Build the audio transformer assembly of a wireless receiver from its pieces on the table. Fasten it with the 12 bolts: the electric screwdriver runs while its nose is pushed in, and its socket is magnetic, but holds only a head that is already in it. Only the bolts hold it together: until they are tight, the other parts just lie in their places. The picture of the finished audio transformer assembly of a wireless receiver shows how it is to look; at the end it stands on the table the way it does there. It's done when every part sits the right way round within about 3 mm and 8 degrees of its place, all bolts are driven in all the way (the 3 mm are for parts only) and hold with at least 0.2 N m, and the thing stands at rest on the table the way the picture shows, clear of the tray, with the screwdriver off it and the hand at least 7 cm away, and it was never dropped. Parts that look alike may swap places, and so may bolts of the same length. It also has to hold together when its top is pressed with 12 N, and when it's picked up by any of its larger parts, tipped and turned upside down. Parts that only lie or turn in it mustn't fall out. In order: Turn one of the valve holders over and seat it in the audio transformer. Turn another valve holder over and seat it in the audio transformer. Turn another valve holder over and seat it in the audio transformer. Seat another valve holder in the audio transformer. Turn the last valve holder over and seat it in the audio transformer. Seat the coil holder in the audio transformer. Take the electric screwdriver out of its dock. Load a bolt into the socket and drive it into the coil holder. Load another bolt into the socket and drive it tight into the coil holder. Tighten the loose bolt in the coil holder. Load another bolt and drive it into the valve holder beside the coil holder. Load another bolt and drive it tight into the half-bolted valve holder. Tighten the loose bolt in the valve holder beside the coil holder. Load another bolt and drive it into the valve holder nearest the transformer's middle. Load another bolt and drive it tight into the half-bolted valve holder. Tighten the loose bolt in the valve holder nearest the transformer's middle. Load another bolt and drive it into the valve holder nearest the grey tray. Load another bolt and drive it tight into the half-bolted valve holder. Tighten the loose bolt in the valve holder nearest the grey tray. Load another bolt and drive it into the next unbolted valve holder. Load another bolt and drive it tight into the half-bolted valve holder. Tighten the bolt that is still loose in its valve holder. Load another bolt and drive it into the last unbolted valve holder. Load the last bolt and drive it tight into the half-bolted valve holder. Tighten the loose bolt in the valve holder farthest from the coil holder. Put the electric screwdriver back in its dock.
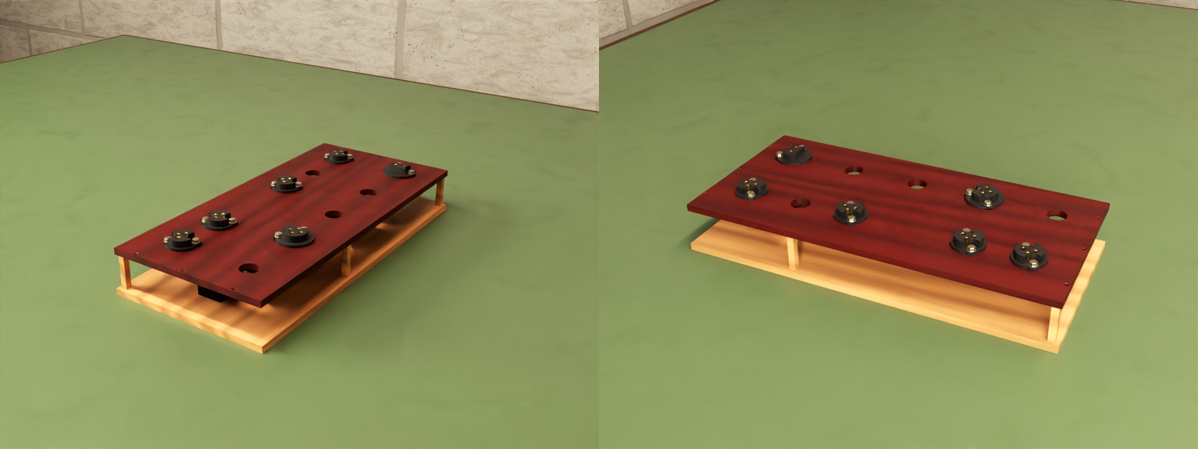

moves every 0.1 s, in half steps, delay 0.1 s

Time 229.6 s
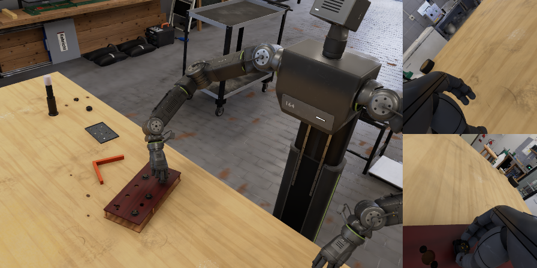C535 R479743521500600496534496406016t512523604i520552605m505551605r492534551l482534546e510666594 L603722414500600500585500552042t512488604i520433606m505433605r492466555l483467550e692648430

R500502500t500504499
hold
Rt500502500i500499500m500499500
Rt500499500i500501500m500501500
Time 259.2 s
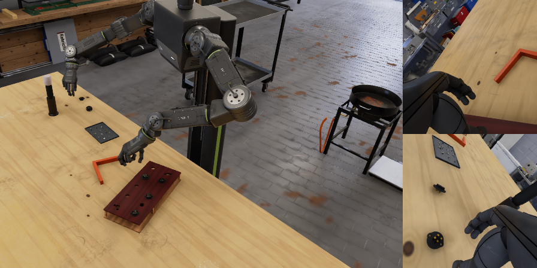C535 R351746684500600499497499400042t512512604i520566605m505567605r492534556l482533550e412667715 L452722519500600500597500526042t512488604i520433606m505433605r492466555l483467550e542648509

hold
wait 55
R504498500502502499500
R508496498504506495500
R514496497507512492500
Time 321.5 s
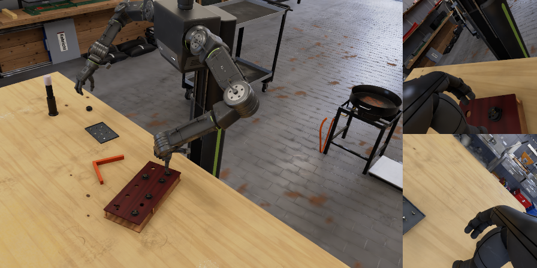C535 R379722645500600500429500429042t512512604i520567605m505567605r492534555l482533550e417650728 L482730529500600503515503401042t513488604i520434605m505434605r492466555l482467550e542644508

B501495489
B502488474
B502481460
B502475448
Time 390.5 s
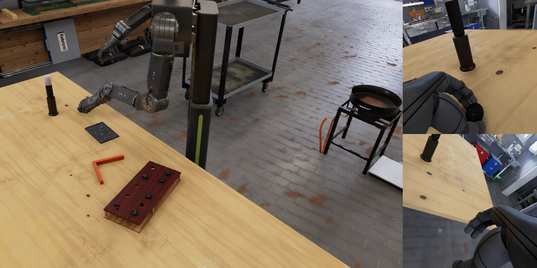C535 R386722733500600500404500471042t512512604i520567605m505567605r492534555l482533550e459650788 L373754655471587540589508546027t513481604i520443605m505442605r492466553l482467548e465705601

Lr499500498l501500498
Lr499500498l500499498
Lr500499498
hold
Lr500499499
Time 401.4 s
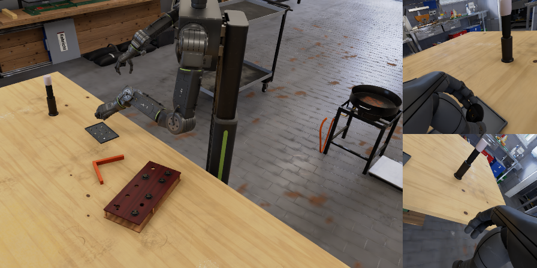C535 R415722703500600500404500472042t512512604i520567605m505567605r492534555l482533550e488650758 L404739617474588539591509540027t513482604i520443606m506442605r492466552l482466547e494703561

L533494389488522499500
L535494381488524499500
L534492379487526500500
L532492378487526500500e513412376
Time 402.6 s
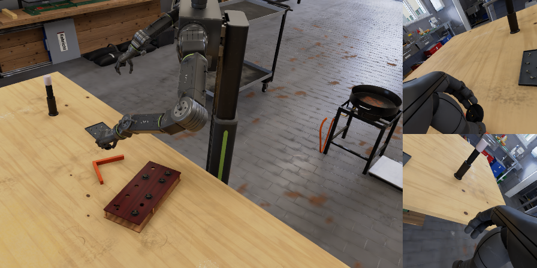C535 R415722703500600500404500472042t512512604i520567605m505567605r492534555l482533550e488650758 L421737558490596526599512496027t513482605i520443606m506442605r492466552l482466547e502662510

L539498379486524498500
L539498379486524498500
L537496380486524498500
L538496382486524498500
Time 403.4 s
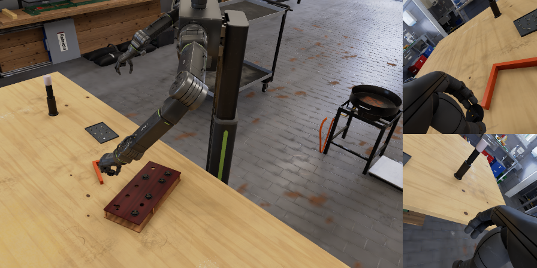C535 R415722703500600500404500472042t512512604i520567605m505567605r492534555l482533550e488650758 L432736517496599512594508466027t513482604i520443606m506442605r492466552l482466547e499636503

L537496380486524498500i500501500
L537500384486522498500
L533504398487520497500
L527506417490516498500i500502499
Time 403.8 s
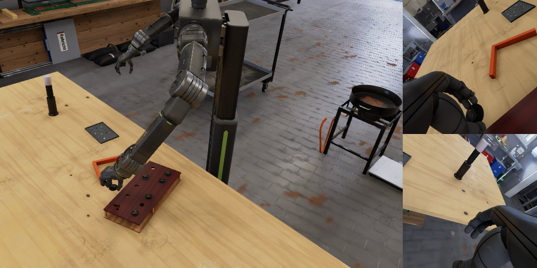C535 R415722703500600500404500472042t512512604i520567605m505567605r492534555l482533550e488650758 L438735496498600505588504453027t513482604i520443606m506442605r492466552l482466547e499635503

L520508438493512499500
L514510457493508499500
L510512475496506500500i500501500
L505512488
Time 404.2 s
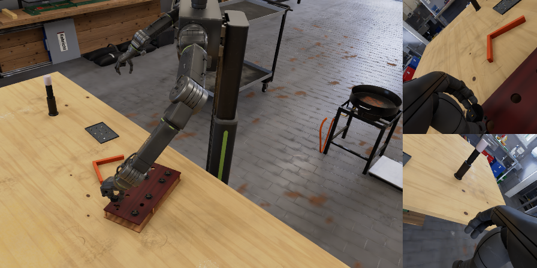C535 R415722703500600500404500472042t512512604i520567605m505567605r492534555l482533550e488650758 L441737486499600501585502447027t513482604i520443605m506442605r492466552l482466547e500641503

L504508498
hold
hold
hold
hold
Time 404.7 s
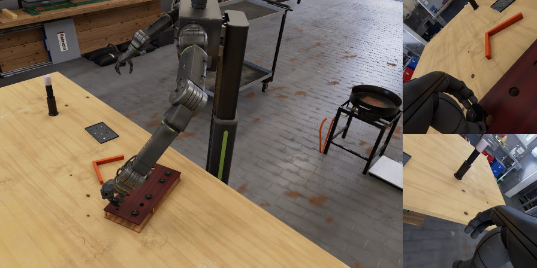C535 R415722703500600500404500472042t512512604i520567605m505567605r492534555l482533550e488650758 L441739485499600500584501446027t513482604i520443605m506442605r492466552l482466547e500643504

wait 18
L504502503
L508506503
L511512503500502500500
L513516503
L511516503503504501500
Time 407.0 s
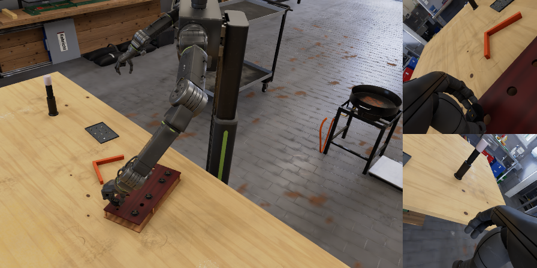C535 R415722703500600500404500472042t512512604i520567605m505567605r492534555l482533550e488650758 L442739485499600500584501446027t513482604i520443605m506442605r492466552l482466547e500644504

L510514502
L506510504
L504508503
L501504502
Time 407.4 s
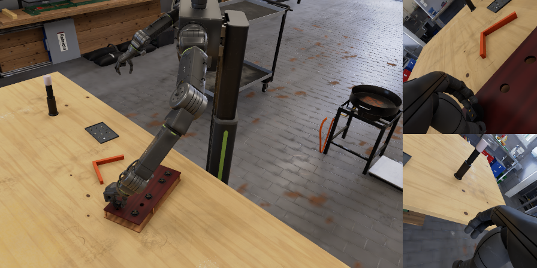C535 R415722703500600500404500472042t512512604i520567605m505567605r492534555l482533550e488650758 L443742485499600502583502444027t513482604i520443605m506442605r492466552l482466547e500647505

L498504501
hold
hold
hold
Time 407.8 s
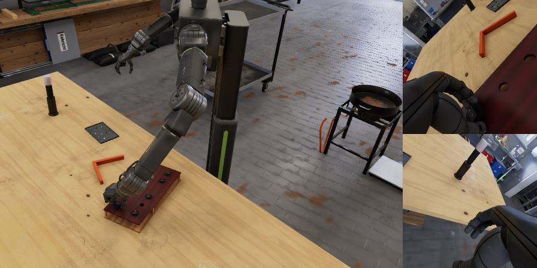C535 R415722703500600500404500472042t512512604i520567605m505567605r492534555l482533550e488650758 L443743485499600502583502444027t513482604i520443605m506442605r492466552l482466547e500648505

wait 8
L503500501
hold
hold
hold
Lt500498500m500501500
Lt501500500i500501500m500501500
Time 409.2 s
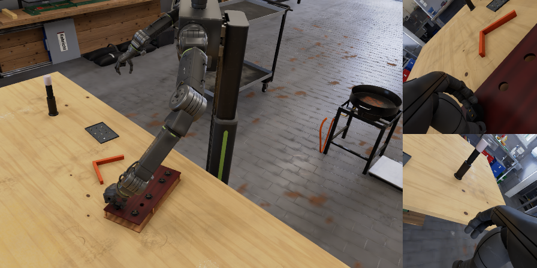C535 R415722703500600500404500472042t512512604i520567605m505567605r492534555l482533550e488650758 L443744485499600502583502444027t513482604i520443605m506442605r492466552l482466547e500649505

Lt500501500i500499500m500499500
Lt500502500i500498500m500498500
Lt500502500i500497500m500497500
Lt500503500i500496500m500497500
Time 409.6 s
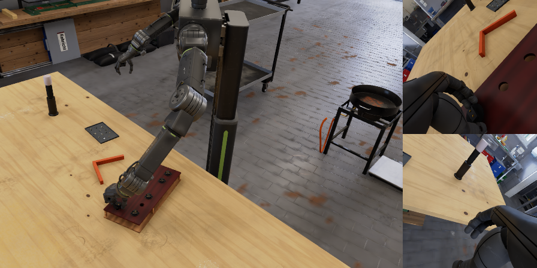C535 R415722703500600500404500472042t512512604i520567605m505567605r492534555l482533550e488650758 L443744485499600502583502444029t514483605i520443606m506441606r492466552l482466547e500649505

Li500494500m500496500r500500502l500500501
Lt499501500i500496500
Lr500500503l500501502
Ll500501502
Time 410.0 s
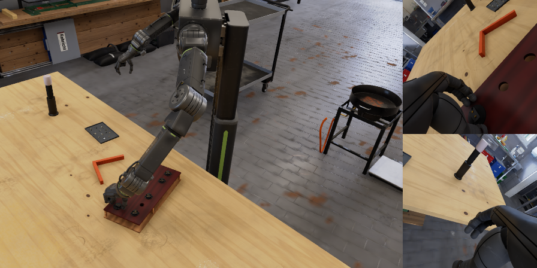C535 R415722703500600500404500472042t512512604i520567605m505567605r492534555l482533550e488650758 L443744485499600502583502444037t513486605i520436606m506436606r492466553l482466548e500649505

L503496501t500499500
L503492501l500500501
L503486501
L503482501
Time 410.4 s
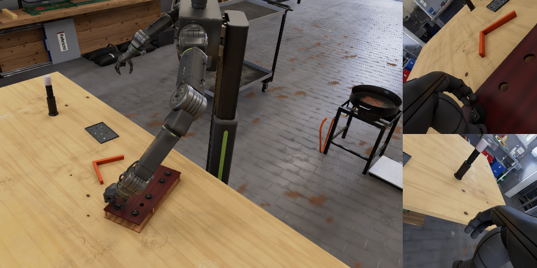C535 R415722703500600500404500472042t512512604i520567605m505567605r492534555l482533550e488650758 L443743485499600501583502444037t513485605i520436606m506436606r492466555l482467550e500648505

L504476495t500503500i500497500m500497500
L505470488
L507466483
L508464480t500501500
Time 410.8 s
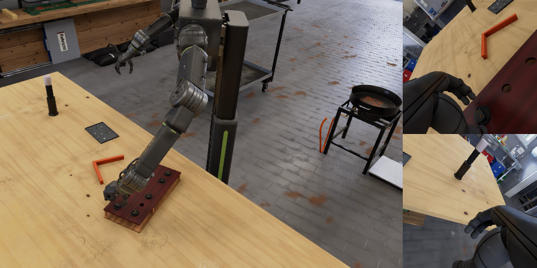C535 R415722703500600500404500472042t512512604i520567605m505567605r492534555l482533550e488650758 L444739484499600501583502444041t513488605i520434606m506433606r492466555l482467550e500645504

L508470485
hold
hold
hold
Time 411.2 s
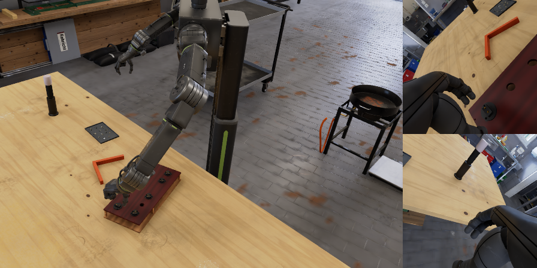C535 R415722703500600500404500472042t512512604i520567605m505567605r492534555l482533550e488650758 L445735482499600501583502444042t513488605i520433606m506433606r492466555l482467550e500641503

hold
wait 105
B505495500
B514485500
B524474500
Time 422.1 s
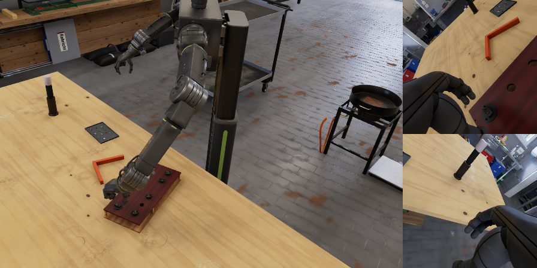C535 R415722703500600500404500472042t512512604i520567605m505567605r492534555l482533550e488650758 L444735482498600502583502444042t513488605i520433606m506433606r492466555l482467550e499641504

L494494510497500499500 B533466500
B538461499
B539459499
B537461500
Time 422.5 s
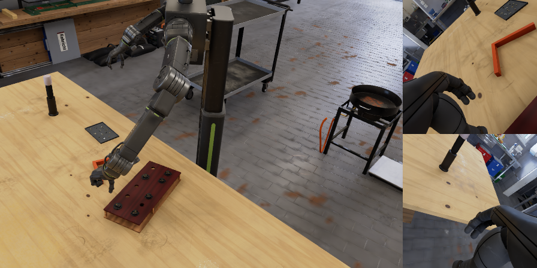C535 R399723720501600500404500472042t512512604i520567605m505567605r492534555l482533550e474650772 L428735499499600501583502444042t513488605i520433606m506433606r492466555l482467550e486640517

B532467500
B524475500
B513485500
hold
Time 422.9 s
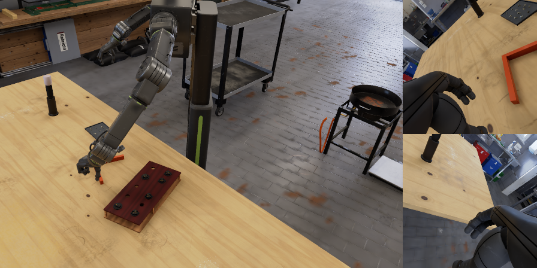C535 R386723733501600500404501472042t512512604i520567605m505567605r492534555l482533550e460650786 L415734512499600501583501444042t513488605i520433606m506433606r492466555l482467550e471640531

hold
hold
hold
hold
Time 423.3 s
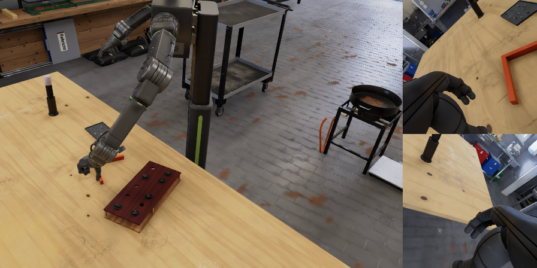C535 R387722732500600500404500472042t512512604i520567605m505567605r492534555l482533550e459650788 L416735511498600501583502444042t513488605i520433606m506433606r492466555l482467550e470640533

hold
hold
hold
hold
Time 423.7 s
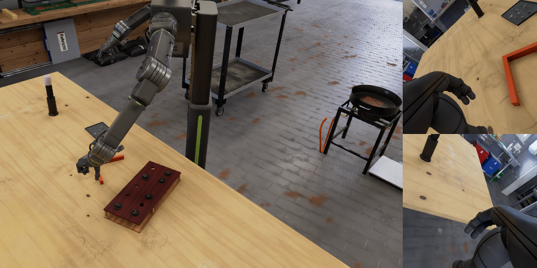C535 R386722733500600500404500472042t512512604i520567605m505567605r492534555l482533550e459650787 L415735512499600501583502444042t513488605i520433606m506433606r492466555l482467550e470640533

hold
hold
hold
hold
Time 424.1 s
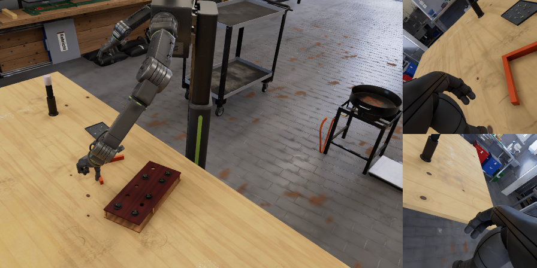C535 R386722732500600500404500472042t512512604i520567605m505567605r492534555l482533550e459650787 L415735511499600501583502444042t513488605i520433606m506433606r492466555l482467550e470640533

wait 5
Li500499500
Lt500505501i499494501m499497500r500501503l500500501
Lt500512501i499486501m499490501r500501518l501502511
Lt500518499i498482499m498483500r498481541l499493531
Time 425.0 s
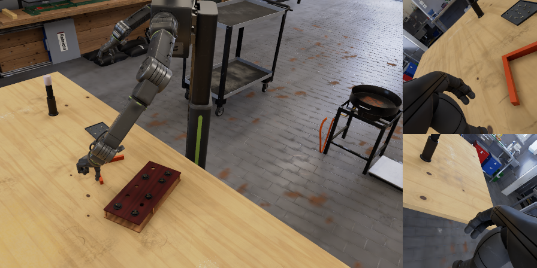C535 R386722732500600500404500472042t512512604i520567605m505567605r492534555l482533550e459650787 L415735511498600501583502444045t513489605i520432606m506432606r492466556l482467550e470640533

Lt500517498i498485498m498481499r497451543l495467539
Lt500512498i498491498r497449528l492449526
Li499496499r500464507l495453505
Lr501483498l499477497
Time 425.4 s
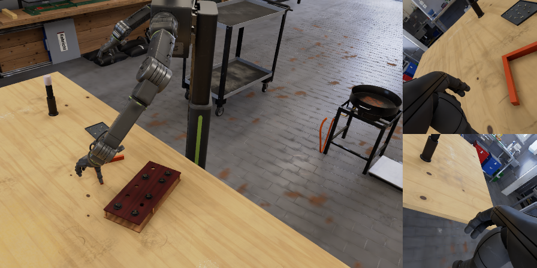C535 R386722732500600500404500472042t512512604i520567605m505567605r492534555l482533550e459650787 L415735511499600501583502444081t513510604i518411604m503412605r489422604l477430592e470640533

Lr501491498l501491496
Lr500495499
Ll500497498
Ll500498499
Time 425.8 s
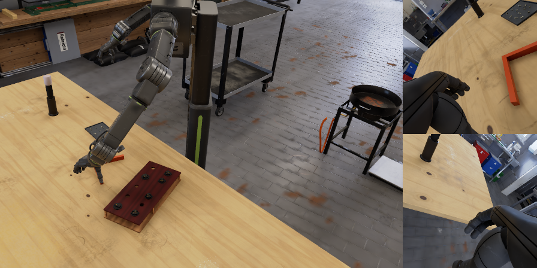C535 R386722732500600500404500472042t512512604i520567605m505567605r492534555l482533550e459650787 L415735511498600501583502444081t513511603i518411604m503411605r490410602l477414587e470640533

Ll500499500
hold
Ll500499500
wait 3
L502498504
L496498513504498500500
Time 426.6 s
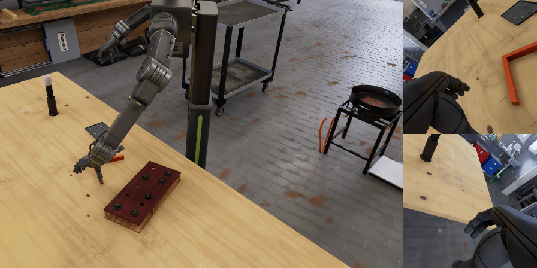C535 R386722732500600500404500472042t512512604i520567605m505567605r492534555l482533550e459650787 L415735511498600501583502444081t513511603i518411604m503411605r489410602l477413586e470640533

L485496528512494501500
L471494549521490501500
L459490568530486501500
L448488583538484500500
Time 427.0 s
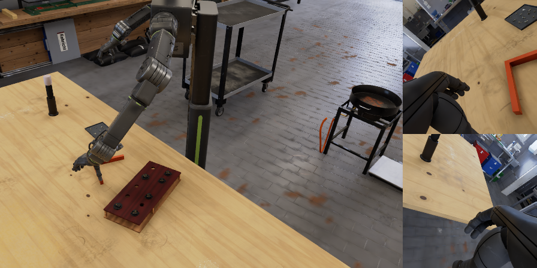C535 R386722732500600500404500472042t512512604i520567605m505567605r492534555l482533550e459650787 L413735514498600505584504446081t513511603i518411604m503411605r489410602l477413586e470640533

L441488591541482501500
L437488596544480502500
L437488600544480502500
L437488600544480502500
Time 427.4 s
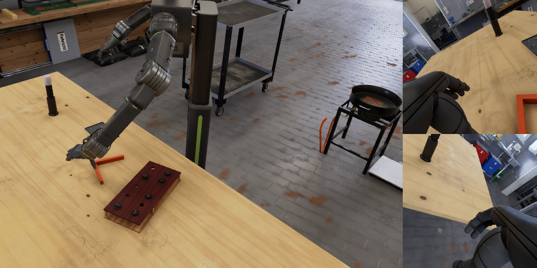C535 R386722732500600500404500472042t512512604i520567605m505567605r492534555l482533550e459650787 L403733531496596528589516458081t513511603i518411604m503411605r489410602l477413586e469644534

L437490600544480502500
L440488598544480502500
L443486599544480502500
L444486601544482502500
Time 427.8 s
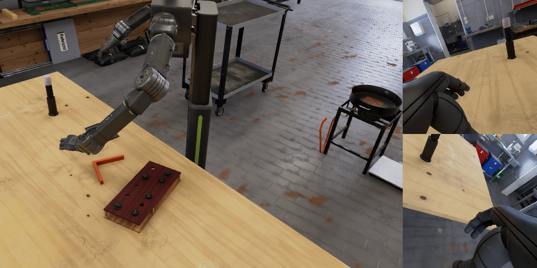C535 R386722732500600500404500472042t512512604i520567605m505567605r492534555l482533550e459650787 L392731548491586551593525474081t513511603i518411604m503411605r489410602l477413586e468651535

L444488601544482502500
L442490597544480502500
L441492595544480502500
L440494594544480502500
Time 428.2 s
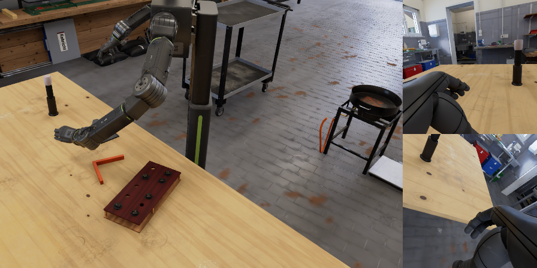C535 R386722733500600500404500472042t512512604i520567605m505567605r492534555l482533550e459650787 L381729565484570570595531491081t513511603i518411604m503411605r489410602l477413586e466659539

L440494594544480502500
L439492596543480500500
L438490597543480500500
L438490597543480500500
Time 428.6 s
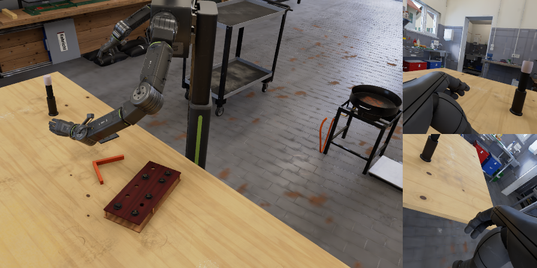C535 R386722733500600500404500472042t512512604i520567605m505567605r492534555l482533550e459650787 L371727582475550583595531510081t513511603i518411604m503411605r489410602l477413586e463671545

L438492597544480502500
L440492598544480502500
L441492600544478502500
L443490599543478500500
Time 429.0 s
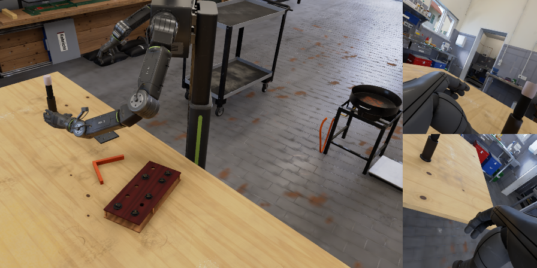C535 R386722733500600500404500472042t512512604i520567605m505567605r492534555l482533550e459650787 L359725599465527589592526528081t513511603i518411604m503411605r489410602l477413586e458683556

L444488601543480500500
L446488600540482500500
L448490596536482500500
L456492585525486501500
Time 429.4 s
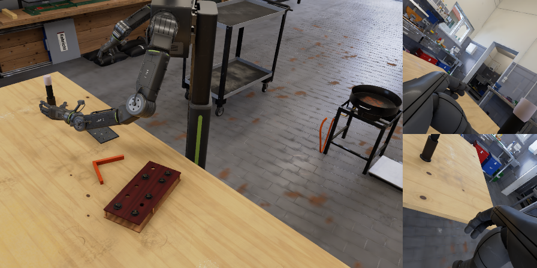C535 R386722733500600500404500472042t512512604i520567605m505567605r492534555l482533550e459650787 L349723616455505589588517544081t513511603i518411604m503411605r489410602l477413586e453694572

L463492573516490501500
L474496554
L484496535504498500500
L493498517
